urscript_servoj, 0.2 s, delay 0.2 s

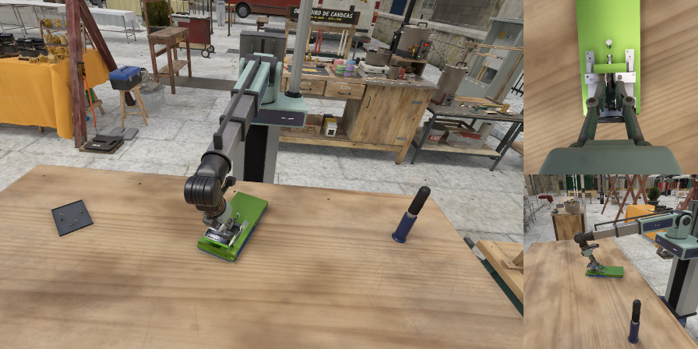R joints 9 81 143 143 6 -108 -167, 680 -77 82, -43 18 -89, 37 93 0, 17. Torso joints 670. Base. Camera 1270 -1 686, -82 3 -57, -1 100 8
servoj([0.1582, 1.4136, 0.143, 0.143, 0.1085, -1.8818, -2.9109])
rq_move(211)
set_torso([0.670])
set_base([0.000, 0.000, 0.0000])

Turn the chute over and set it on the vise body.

servoj([0.1582, 1.4108, 0.144, 0.144, 0.1081, -1.8835, -2.9106])
rq_move(254)
